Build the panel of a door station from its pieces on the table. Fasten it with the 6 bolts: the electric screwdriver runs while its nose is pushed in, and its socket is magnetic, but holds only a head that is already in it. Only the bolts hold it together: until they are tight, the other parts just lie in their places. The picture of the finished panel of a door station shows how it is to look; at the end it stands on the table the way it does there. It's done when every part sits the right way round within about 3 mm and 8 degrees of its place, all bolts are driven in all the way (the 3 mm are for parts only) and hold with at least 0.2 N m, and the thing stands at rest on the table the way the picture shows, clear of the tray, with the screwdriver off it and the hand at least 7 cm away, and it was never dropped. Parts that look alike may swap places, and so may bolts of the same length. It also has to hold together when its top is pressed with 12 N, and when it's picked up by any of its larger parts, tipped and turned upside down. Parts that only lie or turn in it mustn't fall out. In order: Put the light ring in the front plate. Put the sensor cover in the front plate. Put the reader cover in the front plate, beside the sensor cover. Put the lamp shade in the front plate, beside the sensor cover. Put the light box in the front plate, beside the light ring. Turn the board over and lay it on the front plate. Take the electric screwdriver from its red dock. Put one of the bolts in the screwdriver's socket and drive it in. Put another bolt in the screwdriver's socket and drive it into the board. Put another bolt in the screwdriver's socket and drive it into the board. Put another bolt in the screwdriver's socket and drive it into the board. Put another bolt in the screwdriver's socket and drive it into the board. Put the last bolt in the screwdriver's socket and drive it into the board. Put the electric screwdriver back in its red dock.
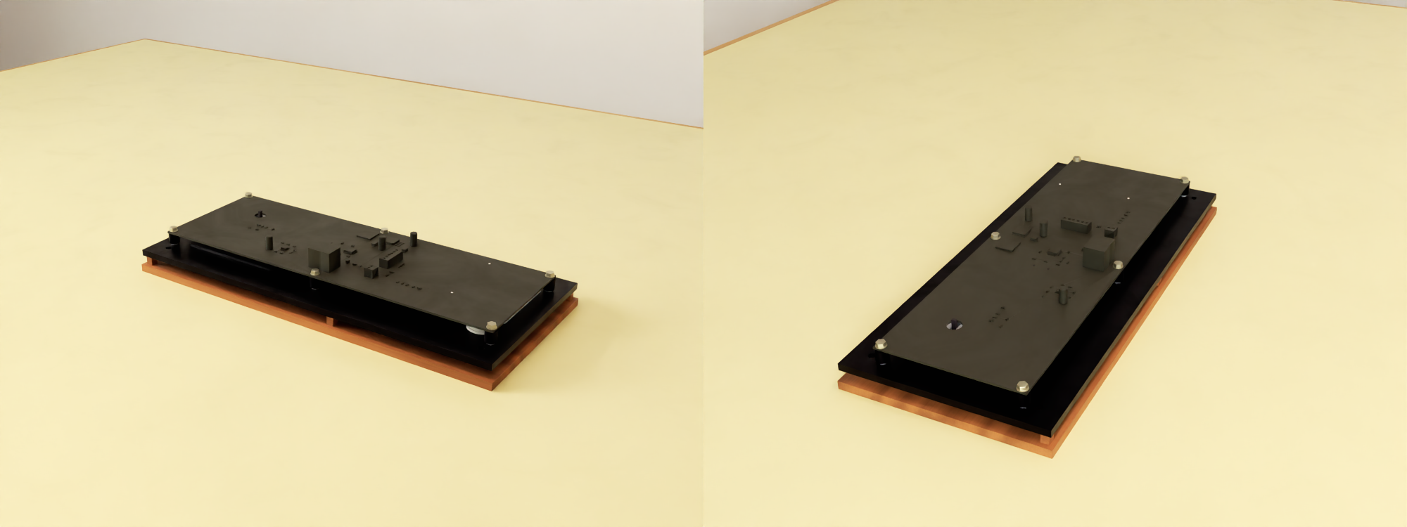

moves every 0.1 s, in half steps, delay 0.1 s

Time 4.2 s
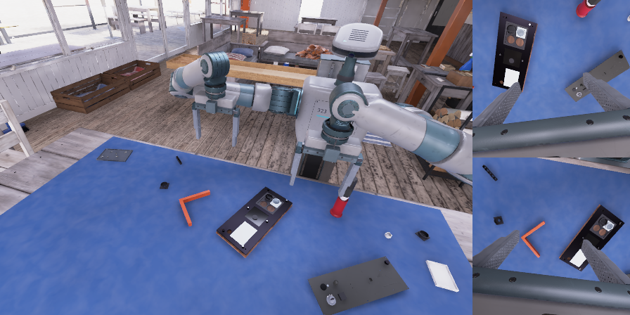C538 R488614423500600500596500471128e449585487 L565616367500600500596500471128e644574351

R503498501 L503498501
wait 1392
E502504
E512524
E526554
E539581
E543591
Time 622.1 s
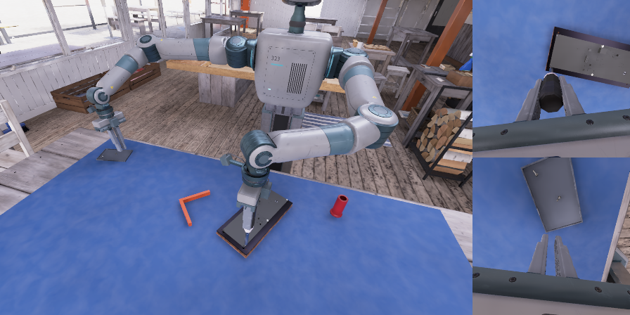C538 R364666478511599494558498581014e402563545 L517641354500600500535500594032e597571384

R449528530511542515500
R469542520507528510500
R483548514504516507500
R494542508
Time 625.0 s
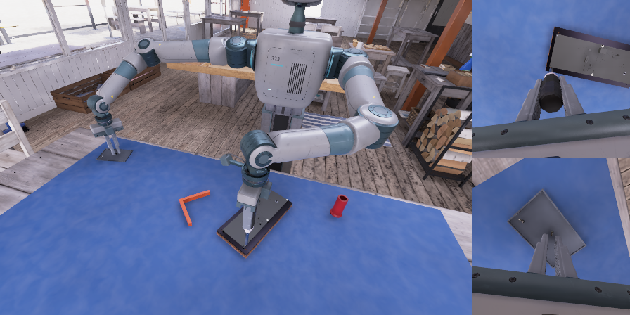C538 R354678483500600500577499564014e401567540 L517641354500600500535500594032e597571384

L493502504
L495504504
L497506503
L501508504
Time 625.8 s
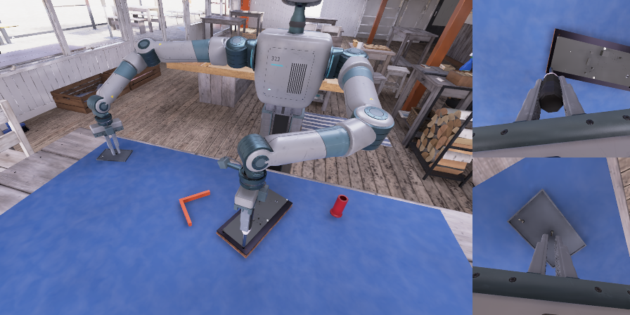C538 R354678483500600500577499564014e401567540 L515644354500600500535500594032e595573385

hold
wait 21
R502498501
R502502501 L502498501
R502508501 L502500501
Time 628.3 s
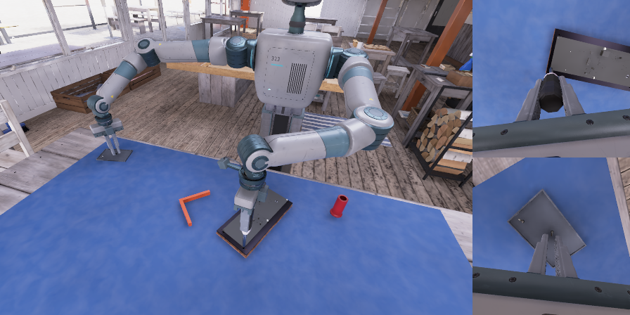C538 R354678483500600500577499564014e401567540 L515644354500600500535500594032e595573385

R502512501501502502500 L502504501
R502512501 L502506501
R502510501 L502508501
R502508501 L502508501
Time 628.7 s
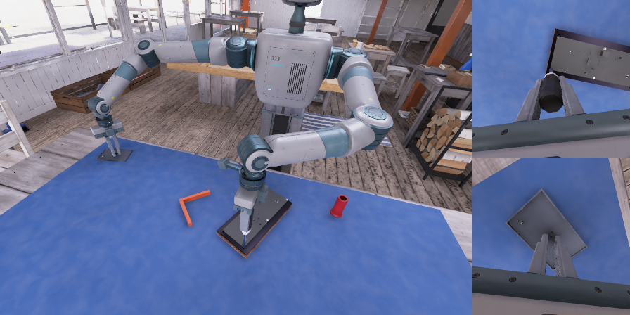C538 R354680483500600501578500563014e401568539 L515645354500600500535500594032e595573385

L503508503
hold
hold
hold
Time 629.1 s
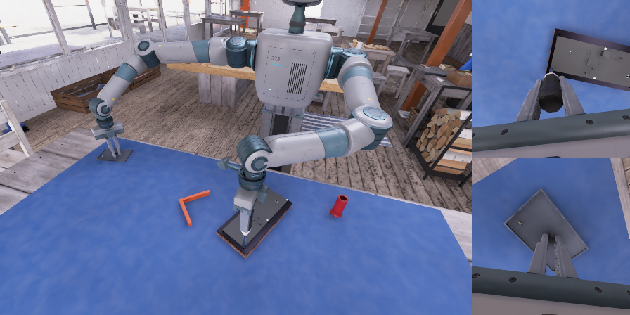C538 R354681483500600501578500563014e401568538 L515645355500600500535500594032e595574385

R502498499500500500497 L502506501
R502498499500500500496
hold
R504498501500500500497
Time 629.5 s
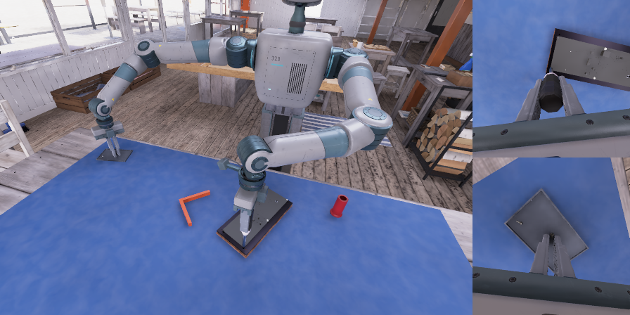C538 R354681483500600501578500563010e401568538 L515645354500600500535500594032e595574385

hold
R502498501500500500497
R502498501
hold
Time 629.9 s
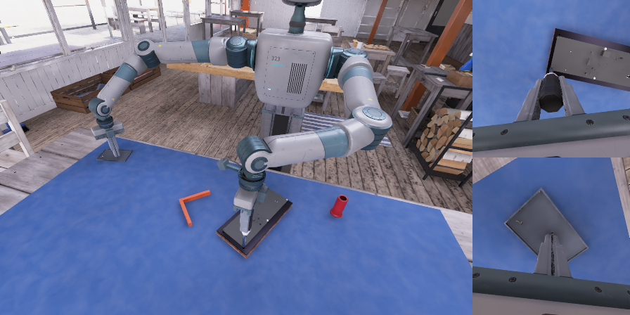C538 R354681483500600501578500563002e401568538 L515645354500600500535500594032e595574385

hold
hold
R502498501500500500509 L504506501
hold
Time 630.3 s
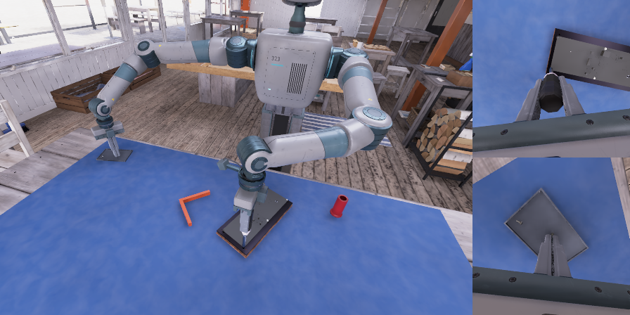C538 R354681483500600501578500563002e401568538 L515645354500600500535500594032e595574385

hold
R502498501500500500509 L502506501
R502496501
R502486501
